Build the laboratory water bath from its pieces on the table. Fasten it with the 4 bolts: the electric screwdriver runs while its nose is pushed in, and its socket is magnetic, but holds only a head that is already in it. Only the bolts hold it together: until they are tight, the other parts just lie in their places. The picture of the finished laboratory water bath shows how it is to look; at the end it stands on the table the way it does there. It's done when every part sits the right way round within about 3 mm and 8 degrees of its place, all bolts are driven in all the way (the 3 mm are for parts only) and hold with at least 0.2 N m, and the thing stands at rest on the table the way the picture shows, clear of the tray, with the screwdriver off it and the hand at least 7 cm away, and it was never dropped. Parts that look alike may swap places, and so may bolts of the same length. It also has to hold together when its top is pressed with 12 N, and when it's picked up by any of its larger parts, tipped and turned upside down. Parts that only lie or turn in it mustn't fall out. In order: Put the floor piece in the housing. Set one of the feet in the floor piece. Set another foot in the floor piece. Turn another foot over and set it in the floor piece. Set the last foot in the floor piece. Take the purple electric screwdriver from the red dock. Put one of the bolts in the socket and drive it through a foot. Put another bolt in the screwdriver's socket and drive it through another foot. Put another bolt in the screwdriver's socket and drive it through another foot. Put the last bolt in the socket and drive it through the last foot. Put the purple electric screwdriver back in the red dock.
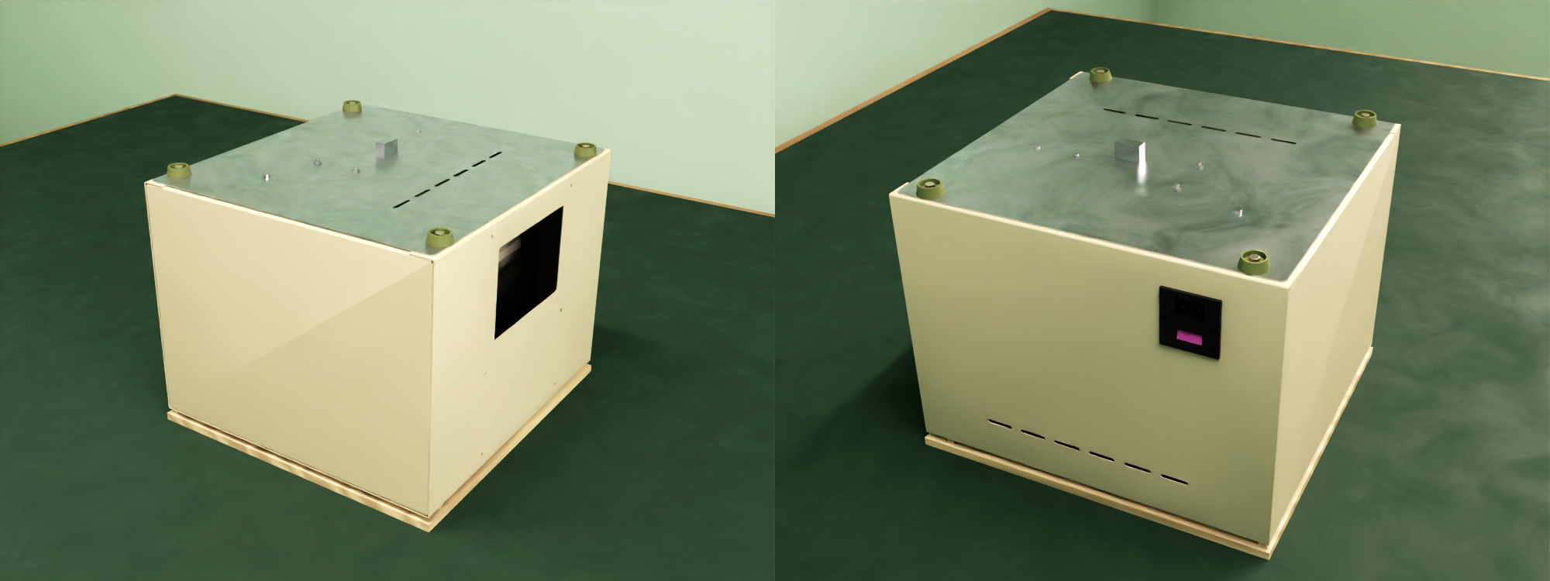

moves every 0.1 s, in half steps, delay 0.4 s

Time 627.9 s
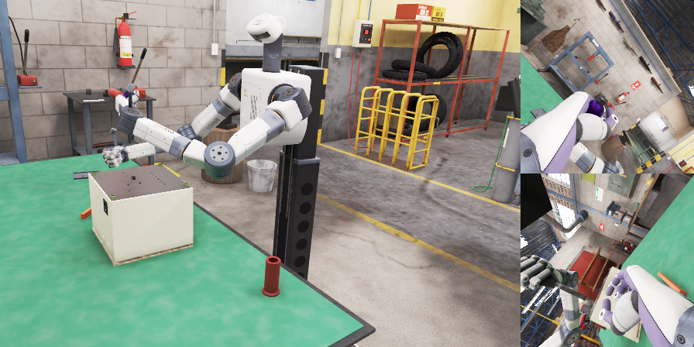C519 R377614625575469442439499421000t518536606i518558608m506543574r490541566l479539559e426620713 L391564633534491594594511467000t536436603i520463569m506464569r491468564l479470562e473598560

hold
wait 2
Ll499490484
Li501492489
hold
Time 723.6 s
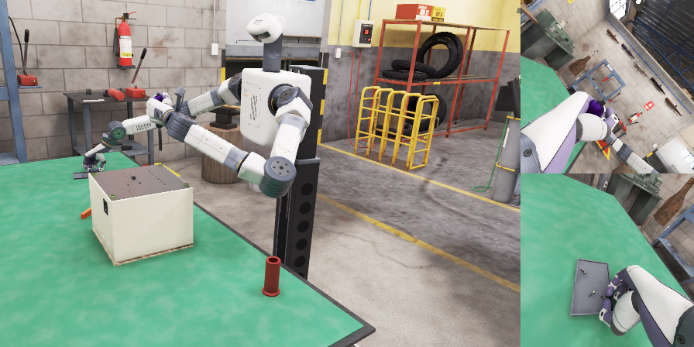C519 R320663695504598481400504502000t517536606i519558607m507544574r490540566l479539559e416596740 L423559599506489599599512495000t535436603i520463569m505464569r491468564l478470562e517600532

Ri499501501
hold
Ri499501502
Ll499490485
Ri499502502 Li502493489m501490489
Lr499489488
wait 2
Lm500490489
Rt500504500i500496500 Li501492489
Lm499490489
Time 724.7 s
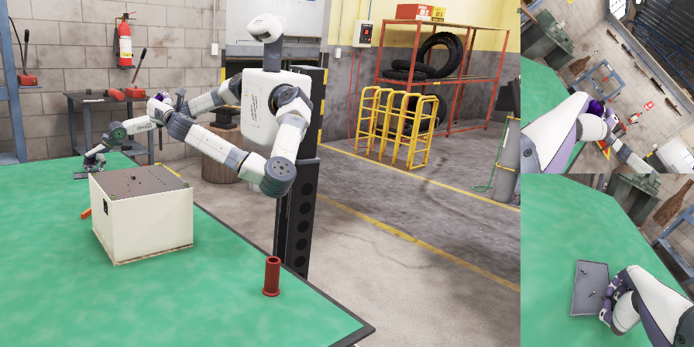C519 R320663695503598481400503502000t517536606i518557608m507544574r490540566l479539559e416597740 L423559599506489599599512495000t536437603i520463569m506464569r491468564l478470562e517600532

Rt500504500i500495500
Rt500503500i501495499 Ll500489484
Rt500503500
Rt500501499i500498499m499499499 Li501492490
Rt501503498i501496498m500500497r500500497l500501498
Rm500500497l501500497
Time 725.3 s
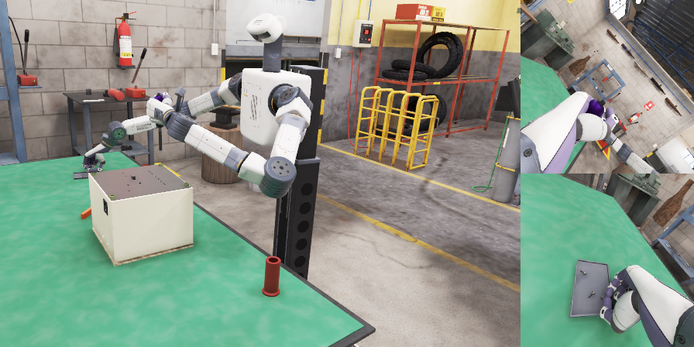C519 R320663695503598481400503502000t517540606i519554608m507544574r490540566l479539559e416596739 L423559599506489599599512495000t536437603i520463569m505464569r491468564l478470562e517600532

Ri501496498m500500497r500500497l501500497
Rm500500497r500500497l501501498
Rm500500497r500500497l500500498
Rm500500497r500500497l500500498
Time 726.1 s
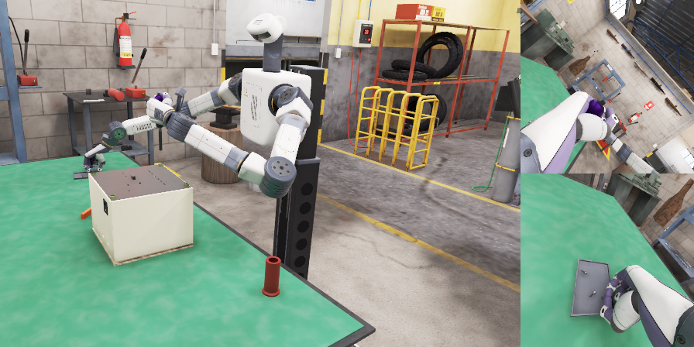C519 R320663695503598481400503502000t518541605i520552607m506544568r490540560l479539555e416597739 L423559599506489599599512495000t536436603i520463569m505464569r491468564l479470562e517600532

R503498501m500501498r500501499l500501499
R501490502r499501499l500501499 Ll499490485
R501480502
R501474502r500501499
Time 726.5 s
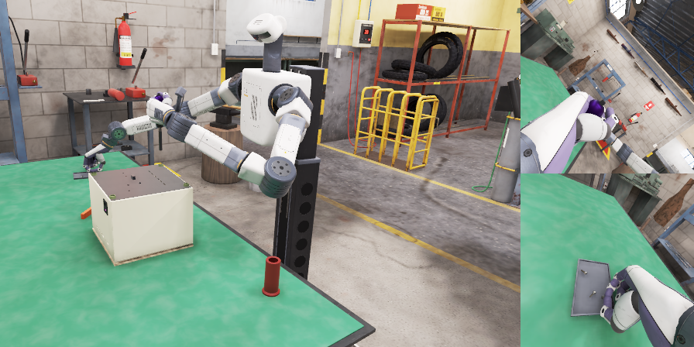C519 R320663695503598481400504502000t518541605i520552607m506544564r490541558l479540553e416597739 L423559599506489599599512495000t536436603i520463569m505464569r491468564l479470562e517600532

R501476502
hold
hold
R500500500
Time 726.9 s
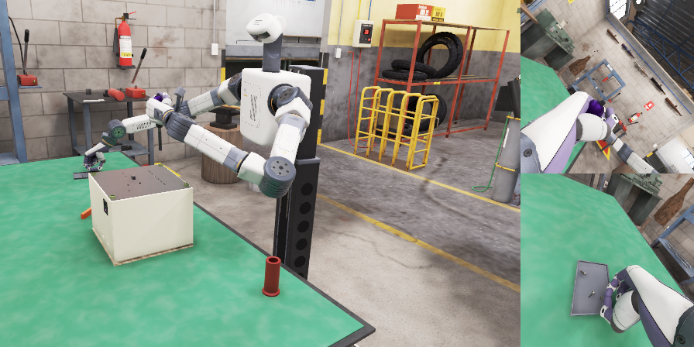C519 R321660695504598481400504502000t518541606i520552607m506545563r490542557l478541552e416595741 L422559599506489599599512495000t536436603i520463569m505464569r491468564l478470562e517600532

hold
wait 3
Li500492490
hold
hold
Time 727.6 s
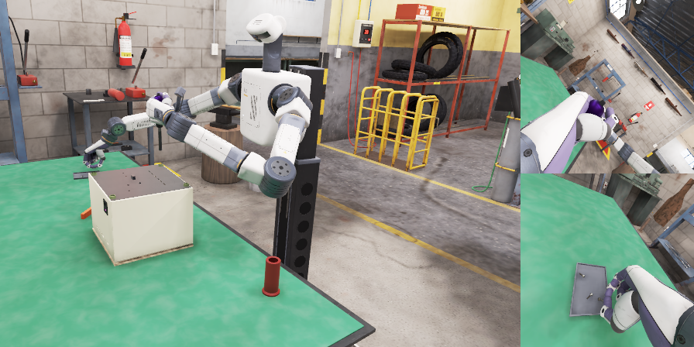C519 R321658695504598481400504502000t518541606i520552607m506545563r490542557l478541552e416595741 L422559599506489599599512495000t535436603i520463569m505464569r491468564l478470562e517600532

Ll500490484
Li501492490
hold
R500500500
hold
hold
hold
Li502492490
hold
hold
hold
Lm500491489
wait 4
R500498500t500501499i500499499m500499503r500500502l500500501
R500494500t500497500i499503500m500500506r500499504l501497503
R500492500t500495501i499505501m500499510r500498508l500499504
R500492500l500499503
Rl500500502
Ri500501500m500500502r500500502l500500502 Li501492489
hold
Rl500500502
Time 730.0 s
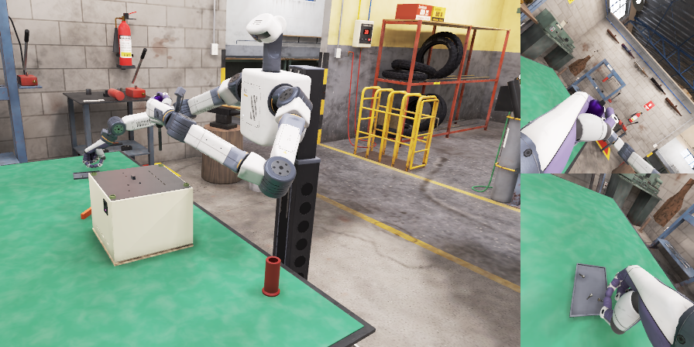C519 R320657695504598481400504502000t518539606i519555607m507544569r490541561l479539554e416594742 L422559599506489599599512495000t535436603i520463569m505464569r491468564l478470562e517600532

hold
Rl501500502
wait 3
R502498499l500499500
hold
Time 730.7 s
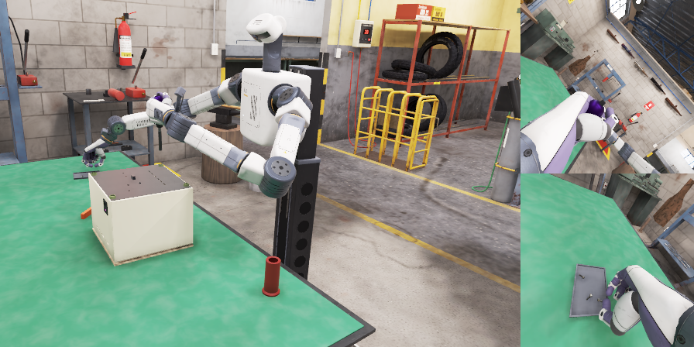C519 R320657695504598481400504502000t518536607i519558608m507543574r490540566l479539559e416594742 L422559599506489599599512495000t535436603i520463569m505464569r491468564l478470562e517600532

hold
hold
hold
hold
hold
hold
Lr498489488
hold
hold
R500500500 Li501492490
hold
hold
Lr499489488
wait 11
Lr499489488
hold
hold
hold
hold
hold
hold
hold
hold
hold
hold
Ll499490485
hold
hold
hold
hold
hold
Ll500489485
R500506500
R500512500
R500518500
R500520500
R500520500
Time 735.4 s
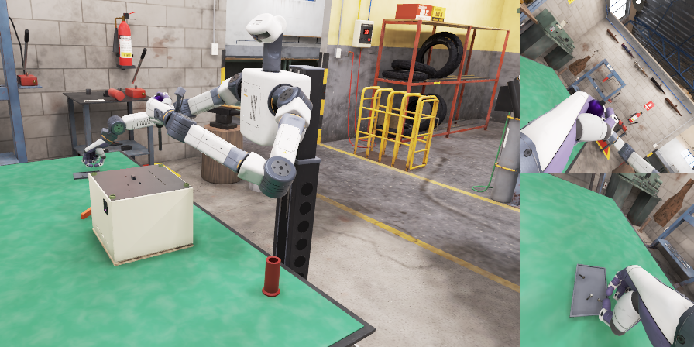C519 R321657695504598481400504502000t518536607i519558608m507543574r490540566l479539559e416594742 L422559599506489599599512495000t535436603i520463569m505464569r491468564l478470562e517600532

R500518500
R500516500
R500512500
R501510502
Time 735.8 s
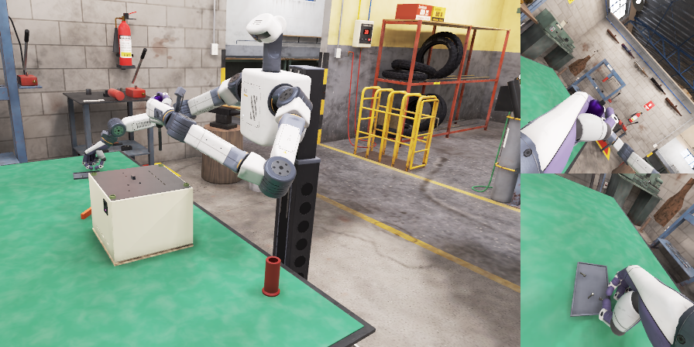C519 R321660695504598481400505502000t518536607i519558608m507543574r490540566l479539559e416596740 L422559599506489599599512495000t535436603i520463569m505464569r491468564l479470562e517600532

R503512501
hold
R503512501i499501501
hold
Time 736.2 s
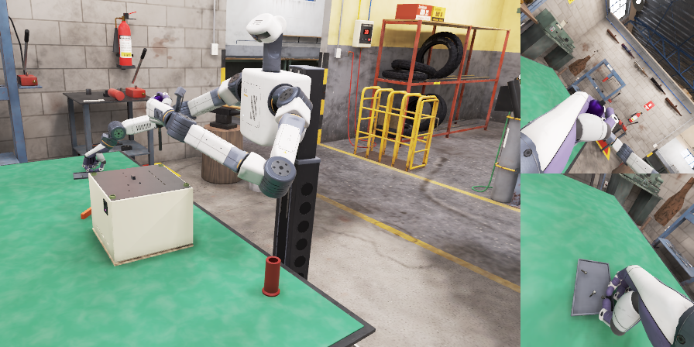C519 R320663695504598481400504502000t518536607i519557608m507543574r490540566l479539559e416597739 L422559599506489599599512495000t535436603i520463569m505464569r491468564l479470562e517600532

hold
hold
Lr500489488
hold
Ll499490484
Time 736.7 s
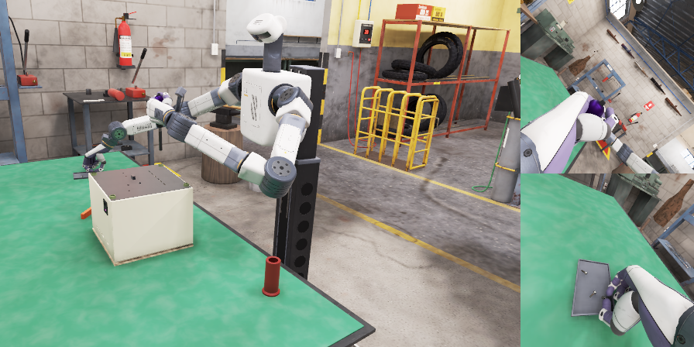C519 R320663695503598481400503502000t518536607i518557608m507543574r490540566l479539559e416597739 L423559599506489599599512495000t535436603i520463569m505464569r491468564l478470562e517600532

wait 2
Ri499502502 Lr499489487
Rt500502500i500499502
Rt500505500i500496501
Ri501495500 Lr498489488
Rt500504500i501494499
Rt500499500i500498499
Rt500502498i500497498m500500499r500500499l500501499
Rt501504497i501496497m500500497r500500497l501500497 Lm500490489
R503512503i501496498l501500497
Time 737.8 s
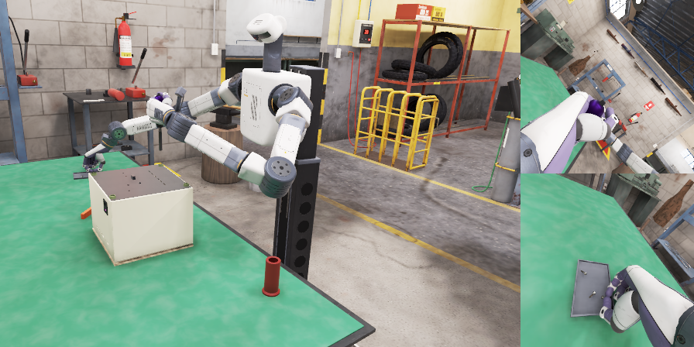C519 R320663695503598481400503502000t518541607i519554608m507543574r490540566l479539559e416597739 L423559599506489599599512495000t535436603i520463569m505464569r491468564l478470562e517600532

Rm500500497r500500497l501500497
Rt500503499m500500497r500500497l500500498
Rm500500497l500500498
Rm500500497r500501497l500501498
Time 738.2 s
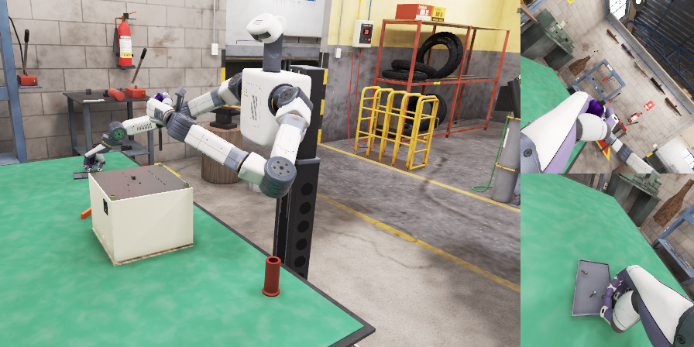C519 R320663695503598481400503502000t518541605i520552606m507544572r491540563l479539557e416597739 L423559599506489599599512495000t535436603i520463569m506464569r491468564l478470562e517600532

Rm500500497 Lr499489488
Rm500500497r499501498l500501499
Rm500501498r499501499l500501499
R503506503
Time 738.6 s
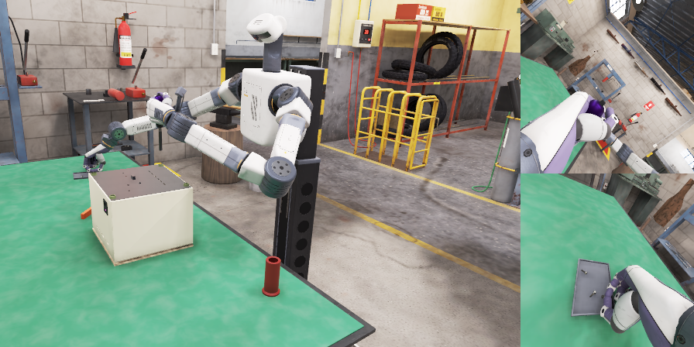C519 R320663695503598481400503502000t518541605i520552606m507544569r491540561l479539555e416597739 L423559599506489599599512495000t535436603i520463569m506464569r491468564l478470562e517600532

R502500504r500501499
R502492504 Ll500489484
R501482502m500500499r500501499l500500499
R500476500
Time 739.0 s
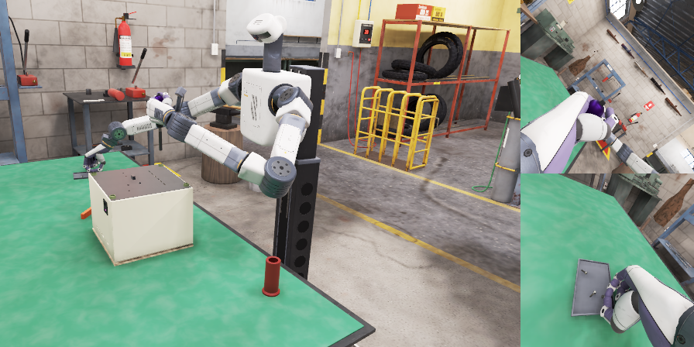C519 R320663695503598481400504501000t518541606i520552607m507544565r490541558l478541553e416597739 L423559599506489599599512495000t535436603i520463569m506464569r491468564l478470562e517600532

R500474500m500500499r500501499
R500480500m500500499
hold
hold
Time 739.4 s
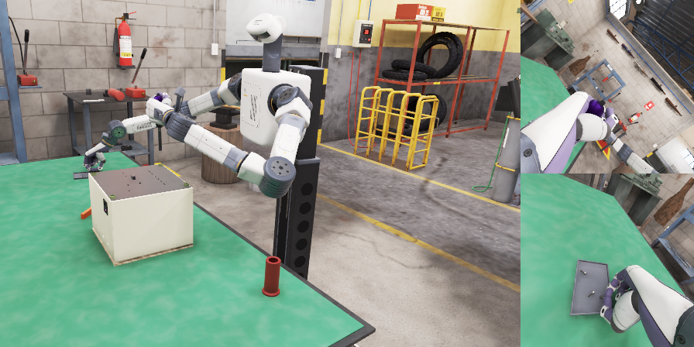C519 R321660695504598482400504502000t518541606i519552607m507545565r490542557l478541552e416596741 L422559599506489599599512495000t535436603i520463569m506464569r491468564l479470562e517600532

hold
hold
hold
hold
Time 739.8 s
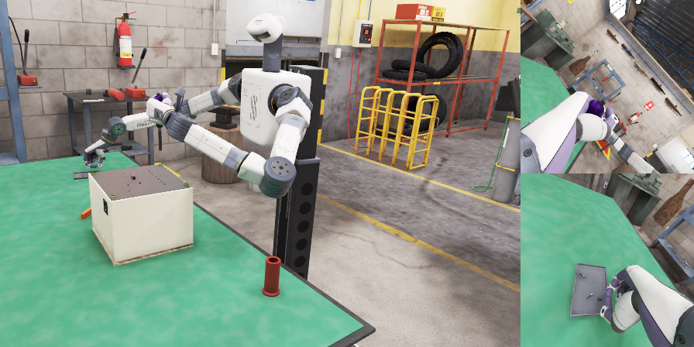C519 R321658695504598481400504502000t518541606i519552607m507545564r490543557l478541552e416595741 L422559599506489599599512495000t535436603i520463569m506464569r491468564l479470562e517600532

hold
hold
hold
hold
hold
hold
hold
hold
Ll499490485
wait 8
R500498500t500502499i500498499m500500501
R500496500t500499500i499501500m500499505r500498504l500500502
R499494498t500496501i499504501m499501507r500499504l501498506
R499494498t500495501i499505501m499499508r500498507l500499504
hold
R500498500t500498500m500499504r500499504l500500502
hold
hold
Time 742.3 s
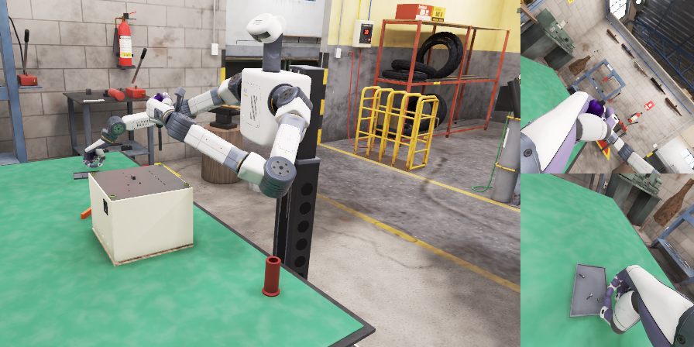C519 R320657695504598481400504502000t517538606i519556608m506544570r490541562l479539556e416595741 L422559599506489599599512495000t535436603i520463569m506464569r491468564l478470562e517600532

Rr500500501l500500501
hold
Rl501500501 Ll500489484
hold
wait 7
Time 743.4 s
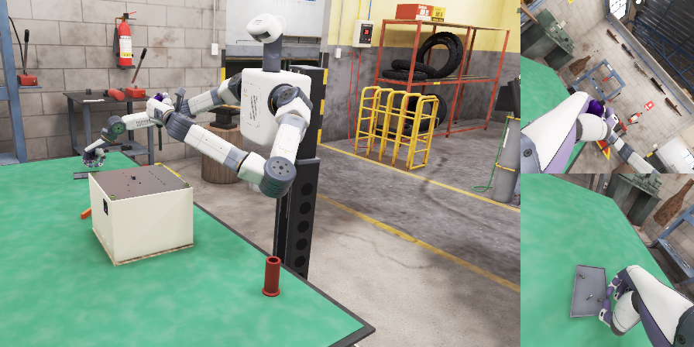C519 R320657695504598481400504502000t517536606i518558608m506543574r490540566l479539559e416595741 L422559599506489599599512495000t535436603i520463569m505464568r491468564l479470562e517600532

Ll499490484
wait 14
Ll500489484
hold
hold
hold
Lm499491488
hold
hold
hold
R502498499500492500500 Lm500490489
R502498499500482500500
R500498500500482500500
R500498500500490500500
hold
R500500500
Re496494502
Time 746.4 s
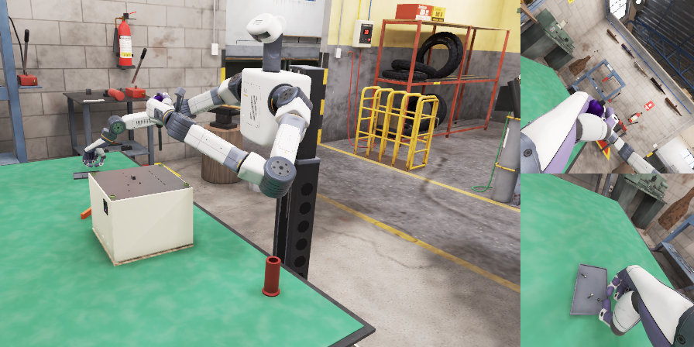C519 R321657695506598482400504493000t517536606i518558608m506543574r490540566l479539559e416594742 L422559599506489599599512495000t535436603i520463569m505464568r491468564l479470562e517600532

Li502492489
hold
hold
hold
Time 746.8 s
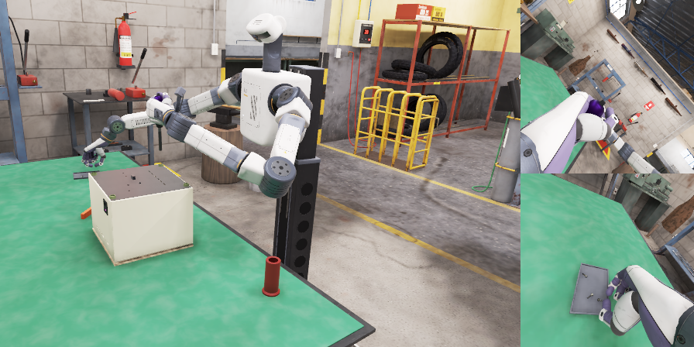C519 R321657695506598482400504492000t517536606i518558608m506543574r490540566l479539559e416594742 L422559599506489599599512495000t535436603i520463569m505464568r491468564l479470562e517600532

hold
Ll499490485
hold
hold
Li501492490
hold
hold
Lm500490489
Lr500489488
hold
hold
hold
Lr499489488
hold
hold
hold
Lr498489488
hold
hold
Li501492490
Ll500489484
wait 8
Ll499490484
hold
hold
hold
hold
hold
Lr499489488
hold
hold
hold
hold
hold
hold
R500504500
R502512499
R502518499
R500520500
R498520501 Ll500489484
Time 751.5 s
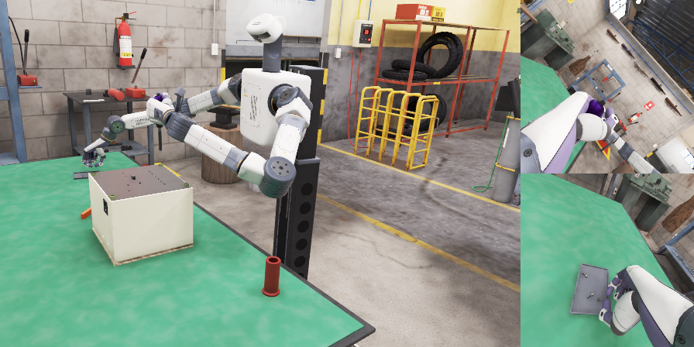C519 R320657695506598482400504492000t517536606i518558608m506543574r490540566l479539559e415594742 L422559599506489599599512495000t535436603i520463569m505464569r491468564l478470562e517600532

R497520499
R499518498 Lm500490490
R500514500
R501510502 Li500492489
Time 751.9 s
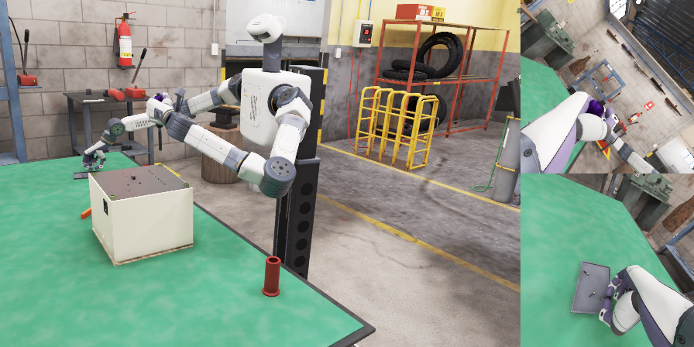C519 R320661695506598482400505492000t517536606i518558608m506543574r490540566l479539559e416595740 L422559599506489599599512495000t535436603i520463569m505464569r491468564l478470562e517600532

R501512502
R501514502 Lm500490489
hold
hold
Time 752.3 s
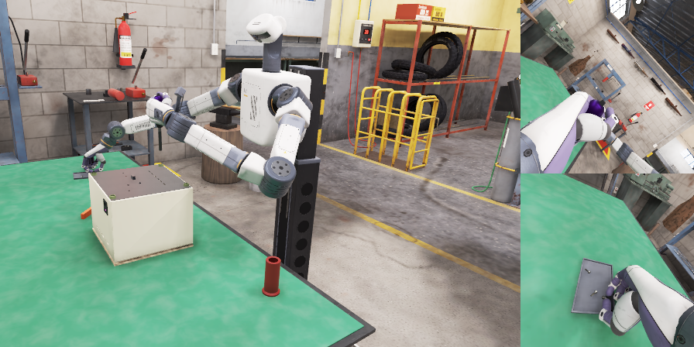C519 R320663694506598482400504492000t517536606i518558608m506543574r490540566l479539559e415596739 L422559599506489599599512495000t535436603i520463569m506464569r491468564l479470562e517600532

Li501492489
Ri500502501
hold
hold
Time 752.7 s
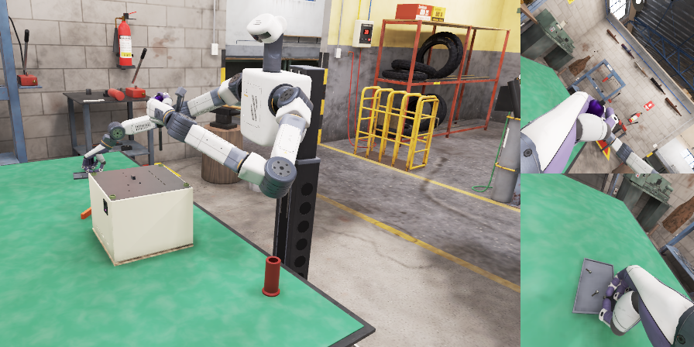C519 R320664694505598482400503491000t517536606i519557607m506543574r490540566l479539559e415597738 L423559599506489599599512495000t535436603i519463569m506464569r491468564l479470562e517600532

Ri499502501
Li502492490
Rt500499501i499503502
hold
Ri499503502
R500506504
R500500504
R500500506i498503502
R500500511499500498500i499503502 Ll499490485
R499504513
R498508512i499503501
R499512509 Li501492489m500491488
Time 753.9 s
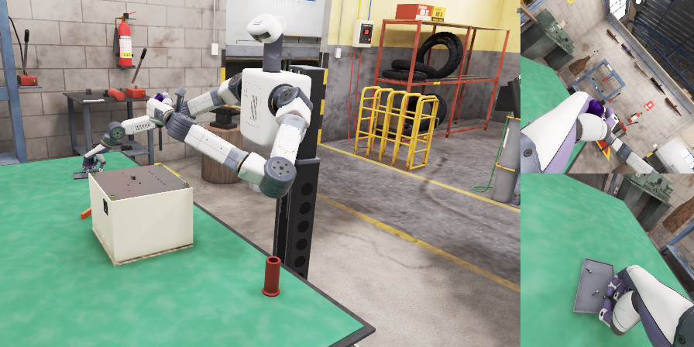C519 R320663694506598482400504491000t518536607i518558608m506543574r490540566l479539559e416596739 L422559599506489599599512495000t535436603i520463569m506464569r491468564l479470562e517600532

hold
R499514509
hold
hold
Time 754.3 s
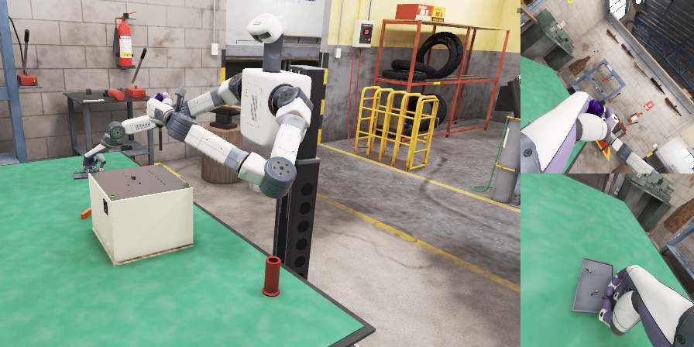C519 R320663694506598481401504491000t518536607i518558608m506543574r490540566l479539559e416596739 L423559599506489599599512495000t535436603i520463569m506464569r491468564l478470562e517600532

Rt500501499
hold
Ri498503502
Rt500504500i500496501
Ri500496500
Ri501495500 Lm499490489
Rt500503500i501496500
Rt500498500i500499500
Rt500501499i500499499m500500499r500500499l500500499 Ll500490484
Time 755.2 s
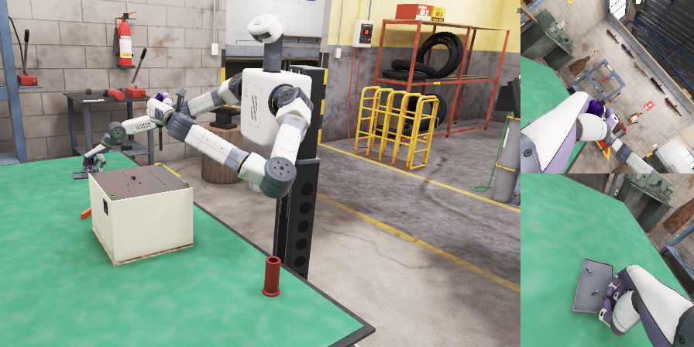C519 R320663694505598481401503490000t518537606i518557608m506543574r490540566l479539559e416597739 L423559599506489599599512495000t535436603i520463569m506464568r491468564l478470562e517600532

Rm500500497r500500497l500500498 Lm500490489
Rl500500497
Rm500500497r500500497 Li501492490
Rm500500497r500501498l500501498
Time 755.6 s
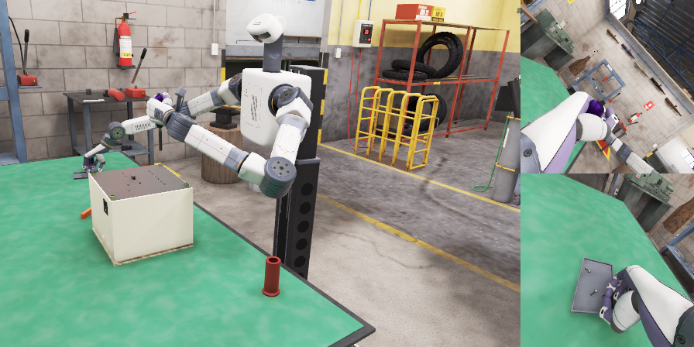C519 R320664694505598481400504491000t518539606i520553607m506543574r490540566l479539559e416597739 L423559599506489599599512495000t535436603i520463569m505464568r491468564l478470562e517600532

Rr500501498
hold
Rm500500499r500501499
hold
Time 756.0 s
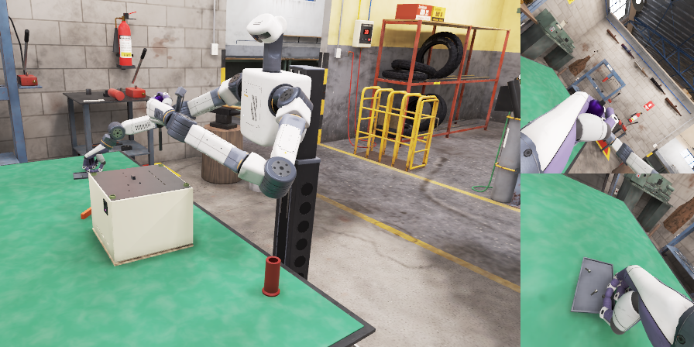C519 R320664694505598481400504491000t518539606i520553607m506543571r490540563l479540556e416597739 L423559599506489599599512495000t535436603i520463569m505464568r491468564l478470562e517600532

R501506508
R503500507
R503494507 Lm500490489r499489489
R501484508
R500478506
R500474500
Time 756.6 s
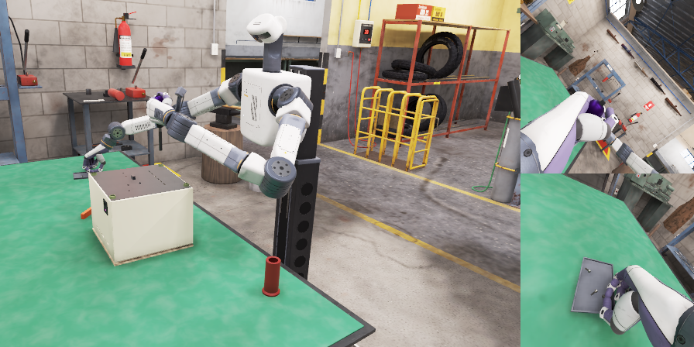C519 R320664694506598481401504491000t518539606i520553607m506543568r490542561l479541555e416596739 L423559599506489599599512495000t535436603i520463569m505464568r491468564l478470562e517600532

R501482497
R499490498
hold
Lr499489488
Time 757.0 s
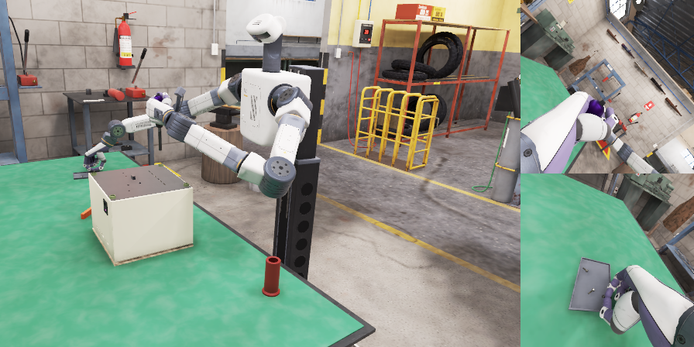C519 R321661696506598482400505491000t518540606i519553607m506543568r490542561l479541555e416595741 L422559600506489599599512495000t535436603i520463569m505464569r491468565l478470562e517600532

hold
hold
hold
hold
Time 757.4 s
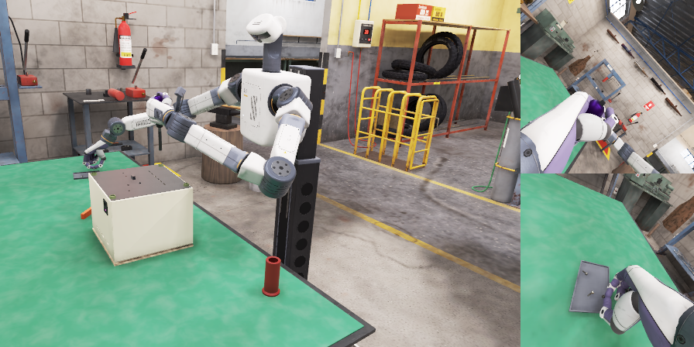C519 R321659695506598482400505491000t518540606i519553607m506543568r490542561l479541555e416595741 L422559599506489599599512495000t535436603i520463569m505464569r491468565l478470562e517600532

hold
hold
hold
hold
hold
hold
hold
hold
hold
hold
hold
hold
hold
Lr499489487
hold
hold
hold
Ll499489485
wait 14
R500496500 L499498503
R502480499494498502500 L488496514497502499500
R505462496488494503500 L477492529497506499500
R515452485480490504500 L457486548498508501500
R527450471472486505500 L442480563498510501500
R541460457465484504500 L431476569496510502500r498489488
